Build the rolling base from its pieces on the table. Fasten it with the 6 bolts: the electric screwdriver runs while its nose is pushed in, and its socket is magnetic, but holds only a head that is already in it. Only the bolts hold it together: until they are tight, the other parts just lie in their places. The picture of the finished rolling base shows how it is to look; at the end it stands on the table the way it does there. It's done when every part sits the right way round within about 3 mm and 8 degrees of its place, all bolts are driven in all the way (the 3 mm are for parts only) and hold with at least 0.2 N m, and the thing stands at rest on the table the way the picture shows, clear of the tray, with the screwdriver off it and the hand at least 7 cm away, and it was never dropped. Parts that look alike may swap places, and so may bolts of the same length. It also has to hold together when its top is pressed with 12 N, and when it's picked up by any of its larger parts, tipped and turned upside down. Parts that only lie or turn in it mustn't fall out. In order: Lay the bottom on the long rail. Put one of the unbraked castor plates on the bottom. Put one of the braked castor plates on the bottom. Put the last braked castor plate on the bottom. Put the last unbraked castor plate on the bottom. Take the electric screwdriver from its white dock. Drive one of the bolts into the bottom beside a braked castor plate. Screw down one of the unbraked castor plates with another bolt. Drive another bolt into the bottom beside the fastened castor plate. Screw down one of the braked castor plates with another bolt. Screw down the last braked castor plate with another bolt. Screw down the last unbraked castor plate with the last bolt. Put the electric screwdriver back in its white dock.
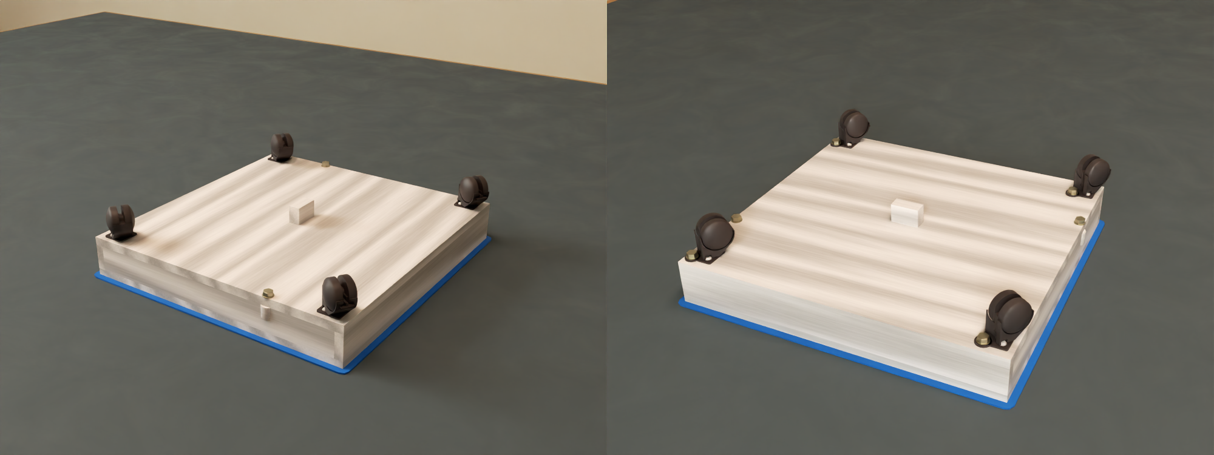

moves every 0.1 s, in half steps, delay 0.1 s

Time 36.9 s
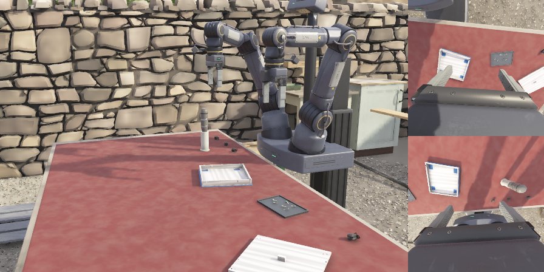C514 R509544673500600500471500596110e551500737 L559554593501600500529500404110e629496629

R501498502 L501498502
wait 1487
B500501500
B500507500
B500518500
R504500498 L504500498 B500530500
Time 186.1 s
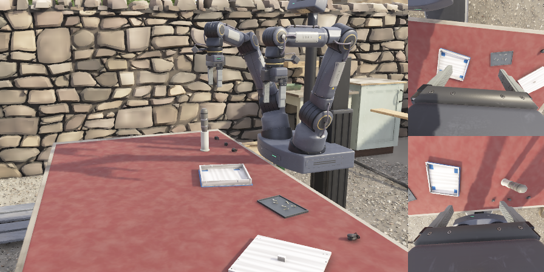C514 R510544672500600500471500596110e552500736 L560554591501600500529500404110e629496628

B500540500
B500550500
B501557500
B501561500
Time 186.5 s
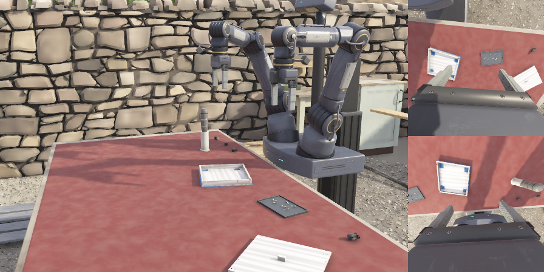C514 R515545653500600500471500596110e557500720 L565554573501600500529500404110e634496612

B500566500
B500567500
B500566500
B501562500
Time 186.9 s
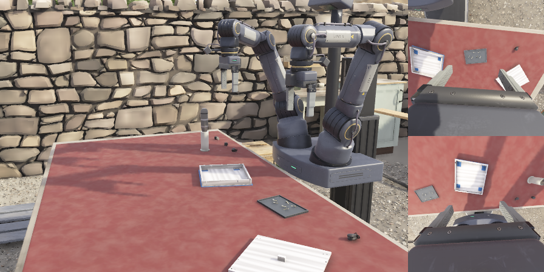C514 R524545626500600500471500596110e564500694 L574554546501600500529500404110e642496585

B501559499
B500551500
B500543500
B500532500
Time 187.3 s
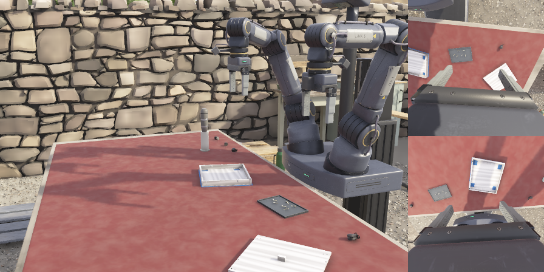C514 R530545603500600500471500596110e572500670 L580554523501600500529500404110e649496561

B500522500
B500510500
hold
hold
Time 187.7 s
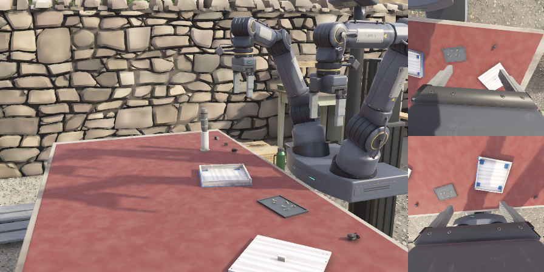C514 R532545596500600500471500596110e575500661 L582554516501600500529500404110e652496552

hold
hold
hold
hold
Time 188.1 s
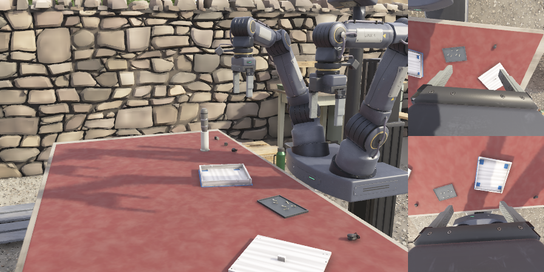C514 R532545596500600500471500596110e574500660 L582554516501600500529500404110e652496552

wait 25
L501498502500500500494
L494508492500504500500
L483524477500510500484
L471542461500516500500
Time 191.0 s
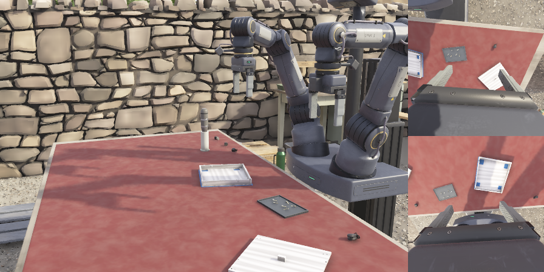C514 R532545596500600500471500596110e574500661 L582555515501600500528500404105e651496551

L463554449500522500489
L459560440498526501500
L455564437498528501489
L456562439499526503500
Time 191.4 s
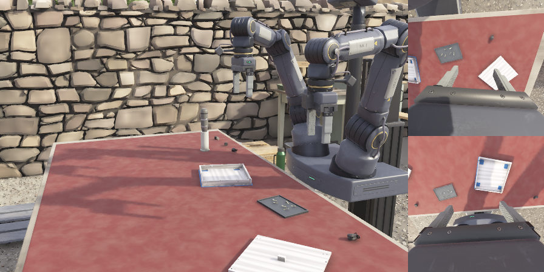C514 R532545596500600500471500596110e575500661 L574566504501600500513500401083e639497546

L453564438499528503489
L453562438498528501500
L453564436498528501490
L453566436498526501500
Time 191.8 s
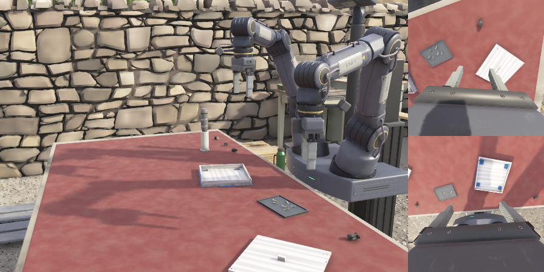C514 R532545596500600500471500596110e575500661 L564580491501600501492501400061e625503537

L453566436498526501489
L453564436498528501500
L451564437499528503489
L451564437499528503500
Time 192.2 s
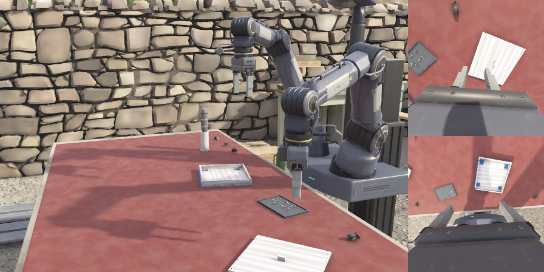C514 R532545596500600500471500596110e575500661 L554594476501600500472501404040e611515526

L453562438498526501496
L460564448498522501500
L472564464498516501500
L487554482498508501500
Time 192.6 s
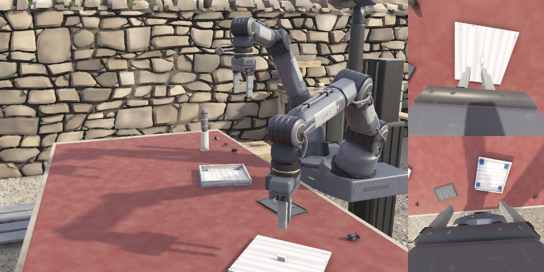C514 R532545596500600500471500596110e575500661 L544609463501600501455501411024e599533516

L496544495
L501526502
L501510502
hold
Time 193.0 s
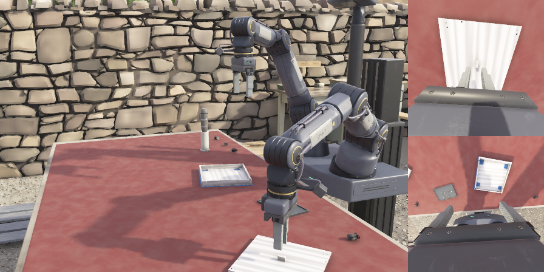C514 R532545596500600500471500596110e575500661 L543619461501600500451500413024e596539514

hold
hold
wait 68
L502498504500502500497
L504506500500500500507
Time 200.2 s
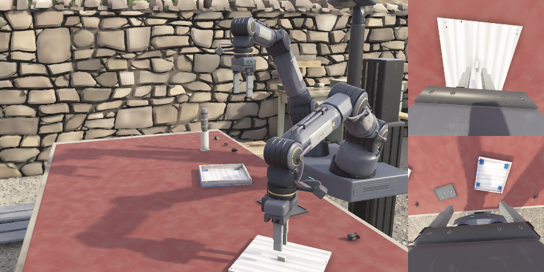C514 R532545596500600500471500596110e575500661 L542619460501600500451500413024e596540514

L507520497500500500504
L507526497
L504524498
L503520501
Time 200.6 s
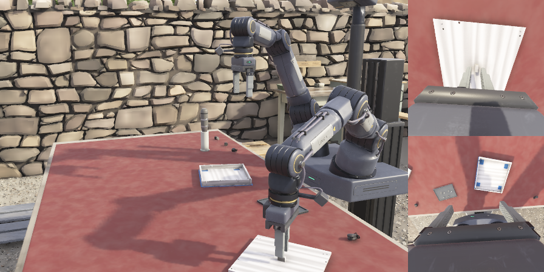C514 R532545596500600500471500596110e575500661 L543624460501600500451501413021e596541513

L503520501
L501512502
L501504502
hold
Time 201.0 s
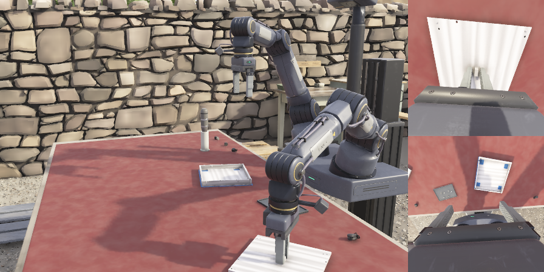C514 R532545596500600500471500596110e575500661 L543628460501600500451501413018e596543512

L502496504501498502482
L501496502
L501496502500500500500
L501498502
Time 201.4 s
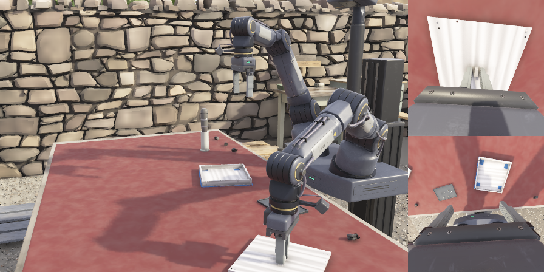C514 R532545596500600500471500596110e575500661 L543628459500600501452501412010e596543512

hold
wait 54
R501500506 L502494504
R496504524 L502474504
R492508548 L500450504
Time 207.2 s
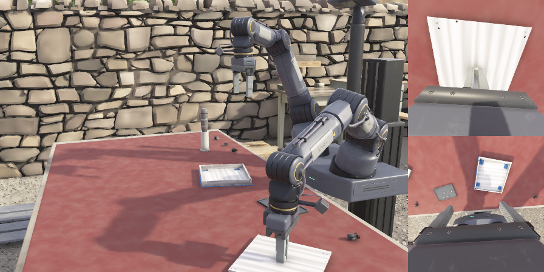C514 R532545597500600500471500596110e575500661 L544627460501600501451501413007e596543512

R484512574 L497436512498496501500
R479516592 L497436528498490501500
R478518599 L494450558500478500500
R477518603 L489464585500468500500
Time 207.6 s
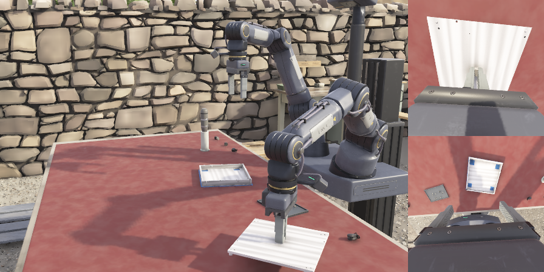C514 R528548613500600500471500596110e577498671 L543615464500600500456500410007e597536515

R476520606 L486472602500464500500
R476520604 L486472603502462499500
R475520602 L486474603502462499500
R477520601 L486474603500462500500
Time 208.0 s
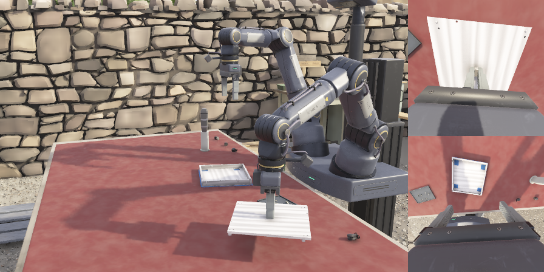C514 R522553635500600500471500596110e582497684 L539609485500600500483500401007e599523525

R477518603 L486472603500460500500
R478518605 L485472606502460499500
R478518601 L486476602502462499500
R478518601 L486480602500462500500
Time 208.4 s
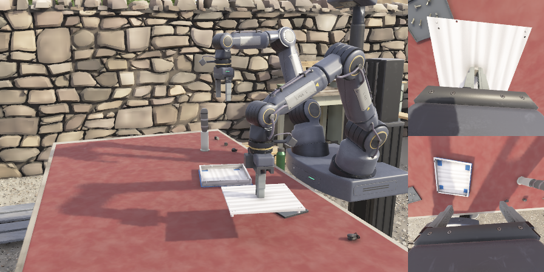C514 R517557656500600500471500596110e586497692 L536604507500600500512500401007e601513535

R478520601 L486484603500460500500
R478518601 L486486603500460500500
R478518601 L487490601501462502500
R478518601 L486492602503462501500
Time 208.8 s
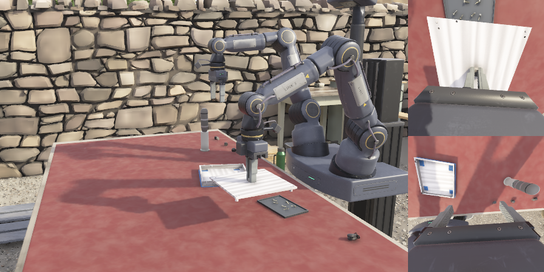C514 R512561678500600500471500596110e588497696 L532601528500600499540499408007e600508545

R479516596 L488494603502460499500
R480514589 L486498603500460500500
R486510568 L485502600500462500500
R492508548 L486504602500462500500
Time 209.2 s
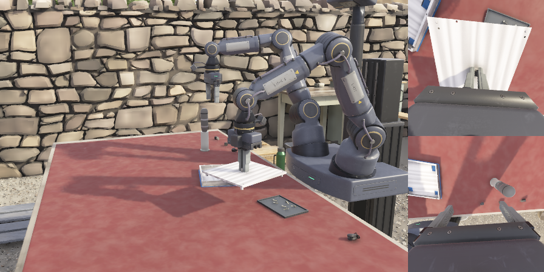C514 R507565698500600500471500596110e585498697 L528601550500600499565500424007e599505555

R498504523 L487508601501460502500
L486512602501460502500
L486514602502460499500
L486516597502462499500
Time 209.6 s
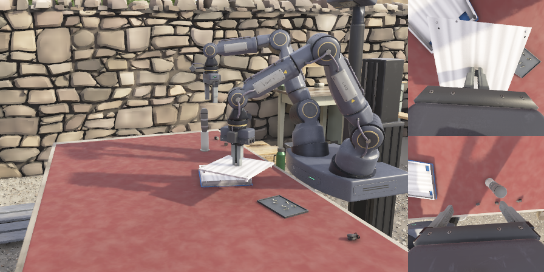C514 R506566702500600500471500596110e583499697 L525603572500600499584500446007e594505566

L487518601501462502500
R502498499 L486520603501460502500
L487518601501460502500
L487518599500462500500
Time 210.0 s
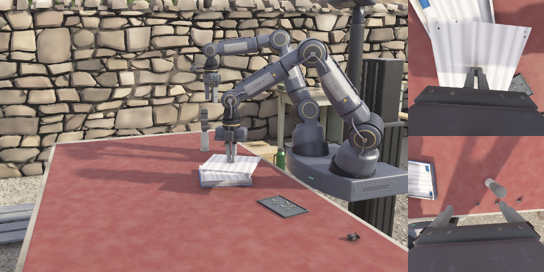C514 R506566703500600500471500596110e584499697 L521608594500600499596500473007e589508580

L487518601500462500500
L487520596501464502500
L490526573501472502500
L494534545501482502500
